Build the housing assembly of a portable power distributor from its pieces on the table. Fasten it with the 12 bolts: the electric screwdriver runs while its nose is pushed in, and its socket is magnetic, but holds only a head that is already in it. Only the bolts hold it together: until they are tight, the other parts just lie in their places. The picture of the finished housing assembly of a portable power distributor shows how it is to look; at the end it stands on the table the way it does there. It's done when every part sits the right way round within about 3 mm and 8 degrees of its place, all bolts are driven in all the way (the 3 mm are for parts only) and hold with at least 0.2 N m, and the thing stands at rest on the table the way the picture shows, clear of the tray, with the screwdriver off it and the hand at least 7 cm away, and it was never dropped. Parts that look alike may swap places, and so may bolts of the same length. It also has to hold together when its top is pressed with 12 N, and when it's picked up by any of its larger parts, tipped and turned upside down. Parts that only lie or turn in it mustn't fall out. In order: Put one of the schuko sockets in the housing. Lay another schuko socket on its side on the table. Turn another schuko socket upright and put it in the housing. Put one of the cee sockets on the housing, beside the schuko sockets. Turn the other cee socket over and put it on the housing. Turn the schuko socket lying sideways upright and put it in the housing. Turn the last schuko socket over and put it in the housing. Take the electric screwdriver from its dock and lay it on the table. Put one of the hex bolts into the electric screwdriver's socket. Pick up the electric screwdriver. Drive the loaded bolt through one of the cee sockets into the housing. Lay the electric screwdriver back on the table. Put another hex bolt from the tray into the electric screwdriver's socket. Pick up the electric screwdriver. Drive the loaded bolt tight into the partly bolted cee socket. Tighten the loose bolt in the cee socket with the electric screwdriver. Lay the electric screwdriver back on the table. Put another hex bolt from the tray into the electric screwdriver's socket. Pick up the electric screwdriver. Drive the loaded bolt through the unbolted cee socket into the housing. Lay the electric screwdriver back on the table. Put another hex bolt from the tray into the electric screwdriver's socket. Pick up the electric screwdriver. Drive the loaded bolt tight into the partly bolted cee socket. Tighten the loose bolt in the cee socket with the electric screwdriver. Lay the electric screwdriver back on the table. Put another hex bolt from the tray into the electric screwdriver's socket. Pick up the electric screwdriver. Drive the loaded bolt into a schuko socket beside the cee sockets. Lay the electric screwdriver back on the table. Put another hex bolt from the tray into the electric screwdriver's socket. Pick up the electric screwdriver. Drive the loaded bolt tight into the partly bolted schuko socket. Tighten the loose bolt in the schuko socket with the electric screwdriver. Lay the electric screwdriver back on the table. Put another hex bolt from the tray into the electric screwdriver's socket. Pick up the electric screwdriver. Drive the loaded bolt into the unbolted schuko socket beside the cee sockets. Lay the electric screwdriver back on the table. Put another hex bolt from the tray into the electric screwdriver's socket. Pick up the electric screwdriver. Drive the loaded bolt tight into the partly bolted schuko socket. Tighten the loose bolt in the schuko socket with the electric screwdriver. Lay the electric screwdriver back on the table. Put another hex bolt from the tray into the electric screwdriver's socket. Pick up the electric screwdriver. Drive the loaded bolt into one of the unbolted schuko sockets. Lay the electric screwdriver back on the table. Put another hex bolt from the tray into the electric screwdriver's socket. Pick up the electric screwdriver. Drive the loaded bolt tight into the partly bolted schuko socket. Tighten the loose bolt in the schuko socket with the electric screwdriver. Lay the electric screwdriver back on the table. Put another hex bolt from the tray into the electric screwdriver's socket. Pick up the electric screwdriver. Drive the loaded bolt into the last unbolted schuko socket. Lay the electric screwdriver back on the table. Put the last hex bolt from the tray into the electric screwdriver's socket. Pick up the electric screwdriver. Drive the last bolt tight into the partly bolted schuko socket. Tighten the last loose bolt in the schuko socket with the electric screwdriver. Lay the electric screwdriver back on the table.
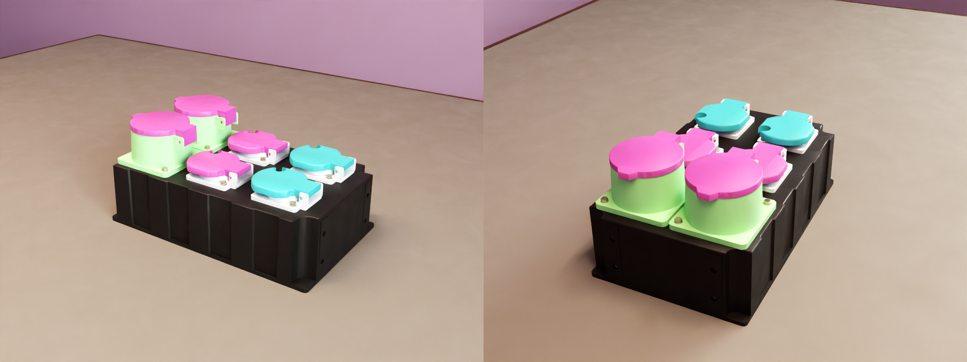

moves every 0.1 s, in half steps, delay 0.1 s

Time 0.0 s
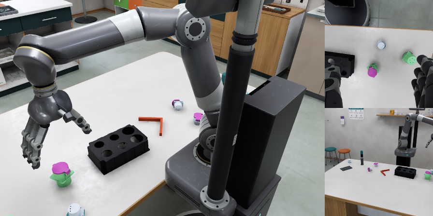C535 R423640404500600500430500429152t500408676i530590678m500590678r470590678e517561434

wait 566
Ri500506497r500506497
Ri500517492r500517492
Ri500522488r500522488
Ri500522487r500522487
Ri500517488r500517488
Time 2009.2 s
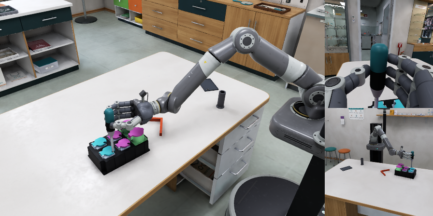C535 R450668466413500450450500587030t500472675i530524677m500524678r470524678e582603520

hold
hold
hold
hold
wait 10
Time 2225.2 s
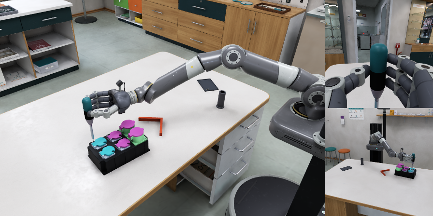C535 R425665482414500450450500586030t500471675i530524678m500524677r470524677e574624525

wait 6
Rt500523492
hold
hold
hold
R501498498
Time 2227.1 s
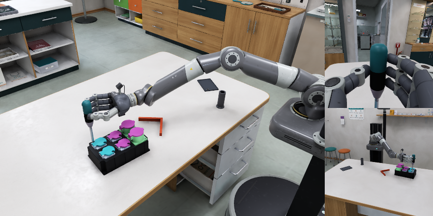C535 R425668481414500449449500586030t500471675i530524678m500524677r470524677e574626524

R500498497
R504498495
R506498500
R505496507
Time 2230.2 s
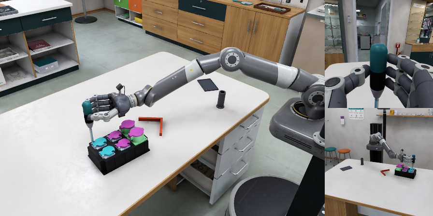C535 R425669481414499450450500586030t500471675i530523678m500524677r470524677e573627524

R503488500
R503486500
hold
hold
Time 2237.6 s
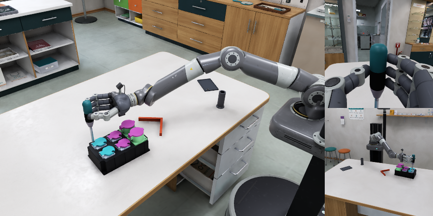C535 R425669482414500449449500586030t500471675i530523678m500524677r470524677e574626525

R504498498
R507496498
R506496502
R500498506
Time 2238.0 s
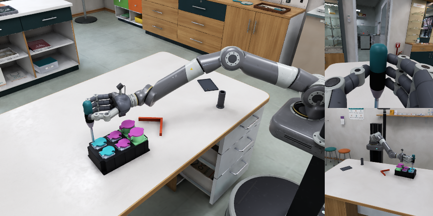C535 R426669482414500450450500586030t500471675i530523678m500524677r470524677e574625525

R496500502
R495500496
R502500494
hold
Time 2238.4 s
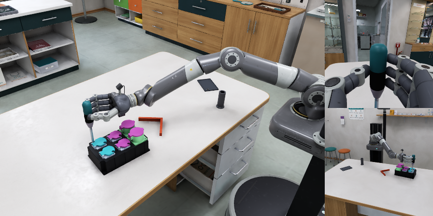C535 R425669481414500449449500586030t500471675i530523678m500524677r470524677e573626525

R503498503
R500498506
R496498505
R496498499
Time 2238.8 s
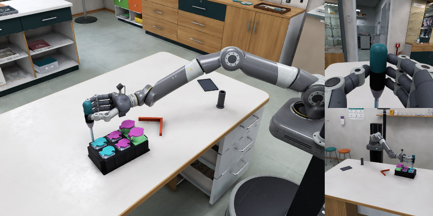C535 R425669482414500450450500586030t500471675i530523678m500524677r470524677e574626525

R501500496
R505500497
R504498501
hold
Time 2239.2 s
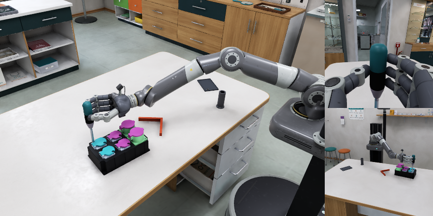C535 R425670481414500450450500586030t500471675i530523678m500524677r470524677e574626525

R500498503
hold
hold
hold
hold
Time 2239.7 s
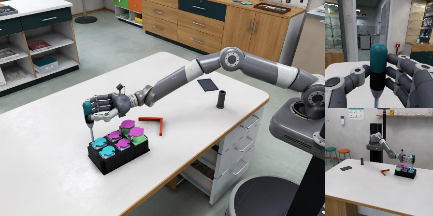C535 R425670482414500450450500586030t500471675i530523678m500524677r470524677e574627525

hold
hold
hold
hold
hold
Rt500524492
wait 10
Ri500486496
hold
hold
Ri500486495
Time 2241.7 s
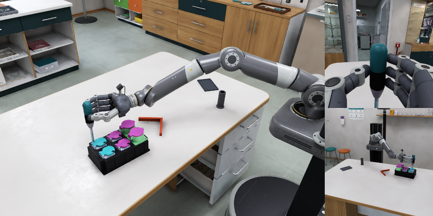C535 R425670482414500450450500586030t500471676i530523678m500524677r470524677e574627525

hold
hold
hold
hold
hold
Rm500488496
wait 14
Rt500524491
hold
hold
hold
hold
hold
hold
hold
hold
hold
hold
hold
R501498498
R500500497
R500502494
hold
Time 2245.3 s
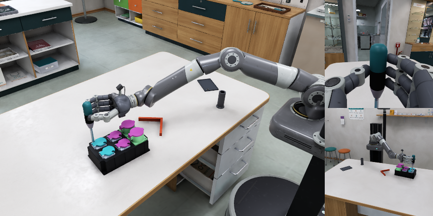C535 R425670481414500449449500586030t500471676i530523678m500524677r470524677e573627524

R506500500
R509498505
R503498505
R497498503
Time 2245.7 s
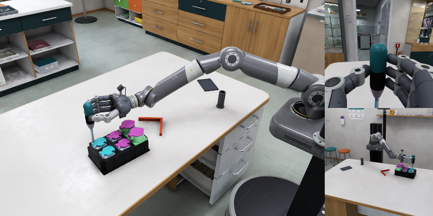C535 R426670482414499450450500586030t500471676i530523678m500524677r470524677e574627525

R497500497
R500498494
R505498497
R506498502
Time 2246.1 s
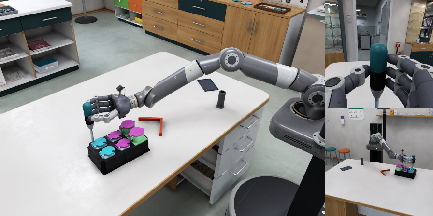C535 R426671481414500449449500586030t500471676i530523678m500524677r470524677e573627525

R502498507
R498500506
R496498499
R498498493
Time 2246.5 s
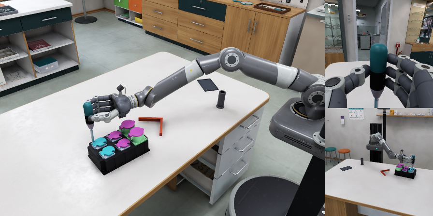C535 R425671482414499449449500586030t500471676i530523678m500524677r470524677e573627525

R505498494
R508498499
R502498504
R496498507
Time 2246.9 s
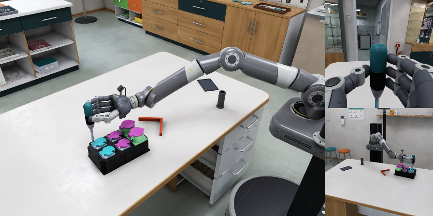C535 R426671481414500450450500586030t500471676i530523678m500524677r470524678e574627525

R499498502
R500500497
hold
hold
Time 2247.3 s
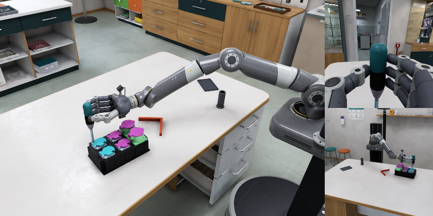C535 R425671481414500449449500586030t500471676i530523678m500524677r470524677e573627525

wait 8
R501498498
R500496500i500486496
hold
R500494500
R501496498
R501498496
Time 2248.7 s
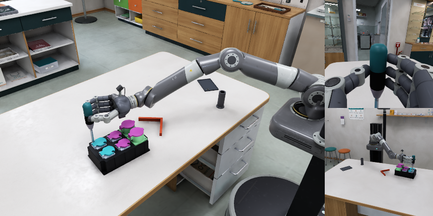C535 R425671481414500450450500586030t500471676i530523678m500524677r470524678e573627525

R504498498
R505498504
R500500506
R496500502
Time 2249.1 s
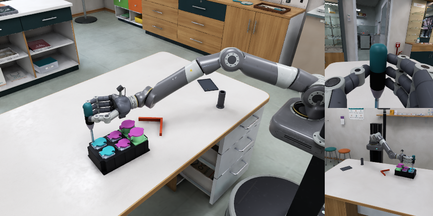C535 R426671481414500450450500586030t500471676i530523678m500524677r470524678e573627525

R497500497
R501500496
R504500498
R505500504
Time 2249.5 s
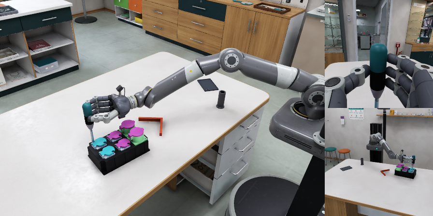C535 R425671481414500449449500586030t500471676i530523678m500524677r470524677e573628524

R499500507
R496500505
R496500499
R502500494
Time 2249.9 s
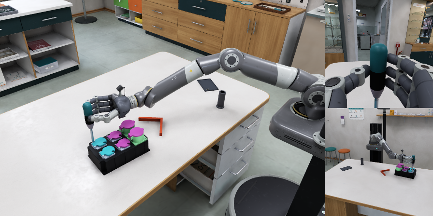C535 R425671482414499449449500586030t500471676i530523678m500524677r470524677e573628525

R507500495i500486495
R506500502
R500502506
R493502505
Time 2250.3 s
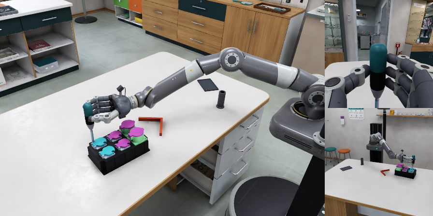C535 R426671481414499450450500586030t500471676i530523678m500524677r470524678e573627525

hold
R500502497
hold
hold
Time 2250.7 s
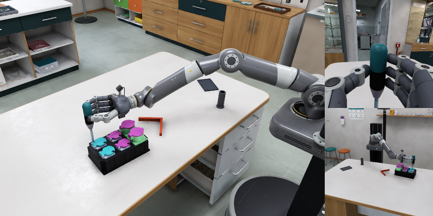C535 R425671481414499449449500586030t500471676i530523678m500524677r470524677e573628525

hold
hold
hold
hold
hold
hold
hold
hold
hold
Rt500525491
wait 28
Rm500489497
hold
hold
hold
hold
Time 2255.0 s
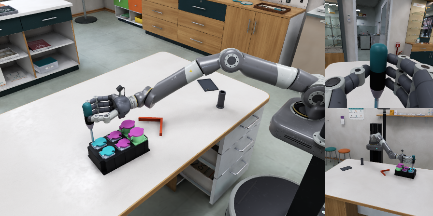C535 R425671481414499450450500586030t500471676i530523678m500524678r470524677e573628525

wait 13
R503504500
R503510500
R502514501m500488496
R502518501
R500518500
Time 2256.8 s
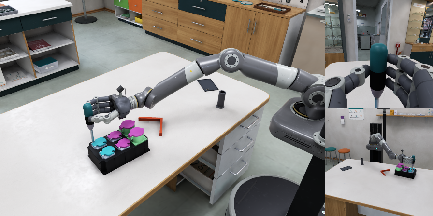C535 R425672481414499450450500586030t500471676i530523678m500524678r470524678e573628525

hold
R500518500
hold
hold
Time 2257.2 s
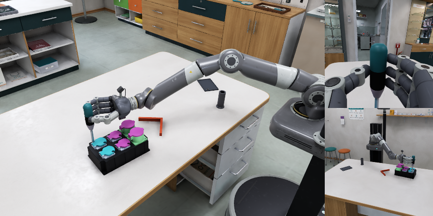C535 R426672481414498450450500586030t500471676i530523678m500524678r470524678e573629525

hold
R500518500
hold
hold
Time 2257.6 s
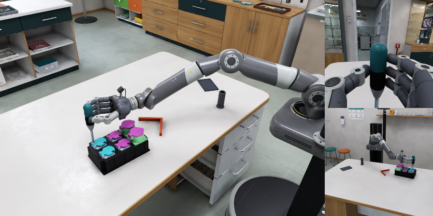C535 R426672481414498450450500586030t500471676i530523678m500524678r470524678e573629525

R500518500
hold
R499518502
hold
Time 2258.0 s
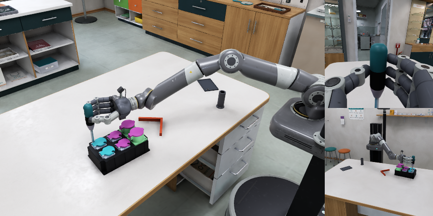C535 R426673481414498450450500586030t500471676i530523678m500524678r470524678e573629525

R500518500
hold
hold
hold
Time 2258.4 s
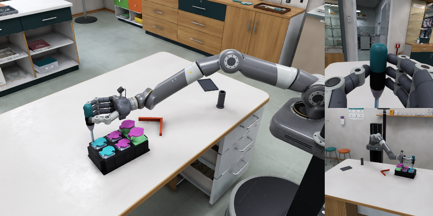C535 R426673481414498449449500586030t500471676i530523678m500524678r470524678e573629525

Re499508507
hold
R500512500
R500506500
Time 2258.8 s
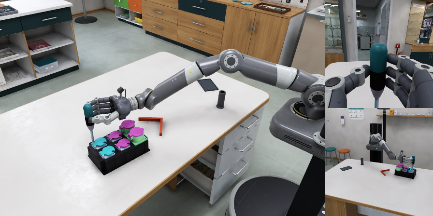C535 R426673481414499450450500586030t500471676i530523678m500524678r470524678e573630526

hold
R500500503
R502468501
R502436501
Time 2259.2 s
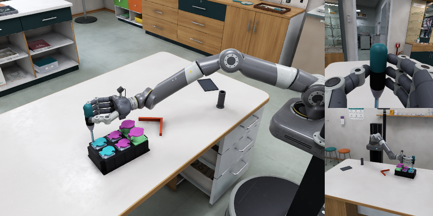C535 R426672481414499449449500586030t500471676i530523678m500524678r470524678e573629526

R502436501
hold
hold
hold
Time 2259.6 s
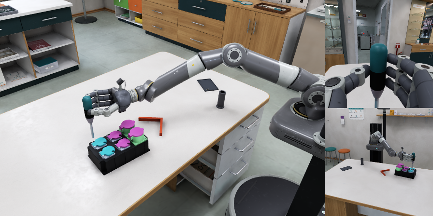C535 R426663482414500450450500586030t500471676i530523678m500524678r470524678e575623526

hold
hold
hold
hold
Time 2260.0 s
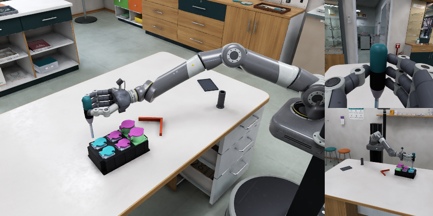C535 R426664482414500450450500586030t500471676i530523678m500524678r470524678e575623526

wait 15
R500496500
R500490500
R502480501
R509468505503498497500
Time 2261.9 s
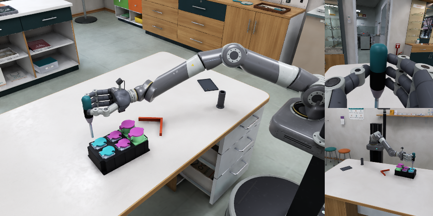C535 R425662482414500449449500586030t500471676i530523678m500524678r470524678e575623526

R519458511505494494500
R533456523506488490500
R547462534510482485500
R561476549517478480500
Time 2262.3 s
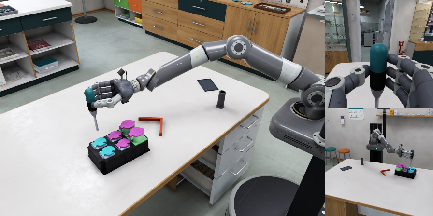C535 R432654486418509443443500582030t500471676i530523678m500524678r470524678e581611528

R572492555521474475500
R577504557522472474500
R579510561523472475500
R579512561525472477500
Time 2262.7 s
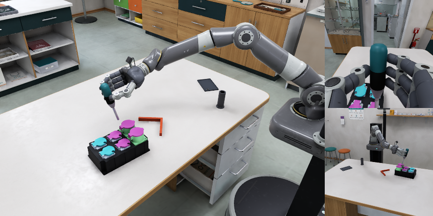C535 R447654496432529433430499571030t500471676i530523678m500524678r470524678e586602529

R578512560525470477500
R577518557526470478500
R577524557527472481500
R574528554525472482500
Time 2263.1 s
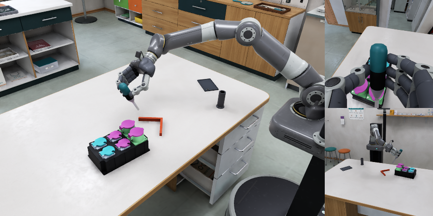C535 R464658509452552429417499555030t500471676i530523678m500524678r470524678e589598531

R568532549527472483500
R562544547528474485500
R561550549527474486500
R562554547526474488500
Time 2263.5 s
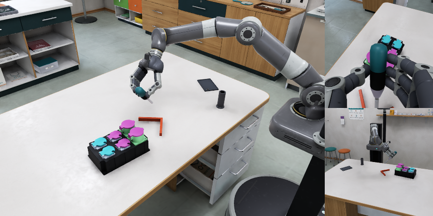C535 R479667520472570435408499539030t500471676i530523678m500524678r470524678e590598533

R562554544526476491500e498498493
R562554541525476492500
R562554541525476492500
R563556543526478493500
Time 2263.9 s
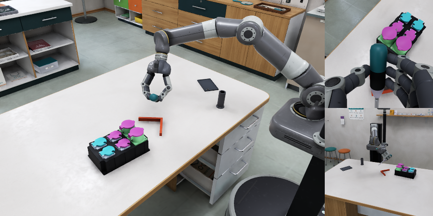C535 R493679529487583445402499522030t500471676i530523678m500524678r470524678e591597532

R565558541528478495500
R564558538528478495500
R564556538527476496500
R565556541528476498500
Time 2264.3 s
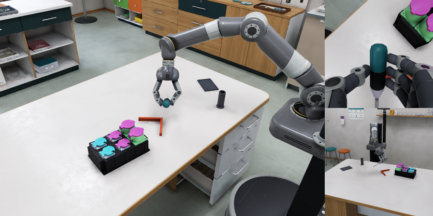C535 R507692539497592462400499506030t500471676i530523678m500524678r470524678e594593530

R566552542528478500500
R563554543527478502500
R561554543527478502500
R556556542526480501500
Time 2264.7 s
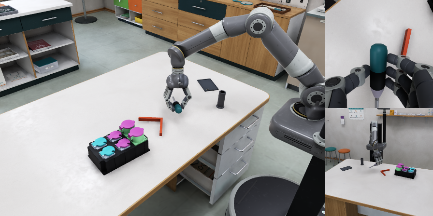C535 R521705549501598481401499488030t500471676i530523678m500524678r470524678e598587528

R553554536524482502500e504488483
R545550530519484503500
R533540523513488503500
R520530514509494502500
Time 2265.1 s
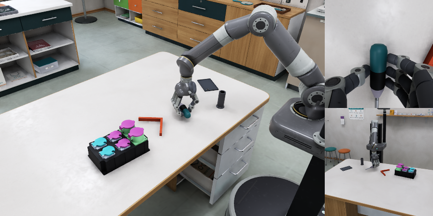C535 R532718557500600497403500474030t500471676i530523678m500524678r470524678e599585525

R509520508
R504512501503500500500
R502504501
R500500500
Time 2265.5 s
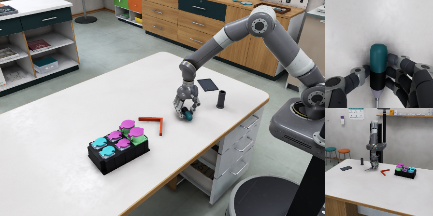C535 R534722558500600499404500474030t500471676i530523678m500524678r470524678e598586525

hold
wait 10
R503500500t500521492i500488496m500490497r500489496
Rt500509498i500495499m500496499r500495499
R500498500t500499500i500501500m500501500r500501500
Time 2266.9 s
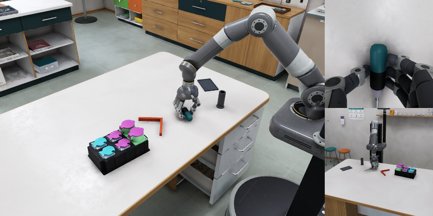C535 R534722558500600499403500474030t500471676i530524678m500524678r470525678e598586525

Rt500498500i500502500m500502500r500502500
Rt500497500i500503500m500503500r500503500
Rt500497500i500504500m500504500r500504500
Rt500490500i500512500m500511500r500510500
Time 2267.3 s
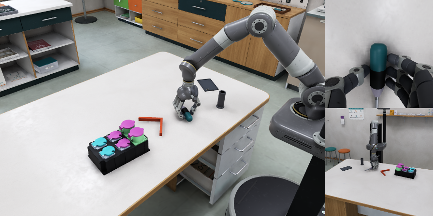C535 R534722558500600500403500474036t500468676i530526678m500527678r470527678e598586525

Rr500509500
Rt500495500r500507500
hold
R500498500
